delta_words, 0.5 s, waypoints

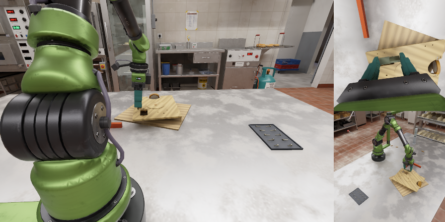R -122 233 595, -12 99 1, -15 -3 99, 56. Camera 314, -1 43 90, 100 1 0

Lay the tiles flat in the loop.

R right 25 down 8 near 15 tipnear 1 cw 1 tipright 6 close 5
